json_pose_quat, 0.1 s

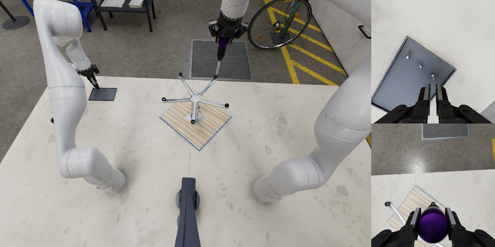R 532 -109 1163, 38 -1 -93, -5 -100 -1, 36. L 588 565 808, 0 0 -100, 80 60 0, 8. Camera -93 4 1570, 51 3 -86, 6 -100 0
{"right": {"position": [0.532, -0.109, 1.163], "rotation": [0.002, -0.981, 0.026, -0.192], "gripper": 0.036}, "left": {"position": [0.588, 0.565, 0.808], "rotation": [0.001, -0.448, -0.894, 0.000], "gripper": 0.008}}

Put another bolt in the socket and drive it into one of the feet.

{"right": {"gripper": 0.027}, "left": {"gripper": 0.009}}
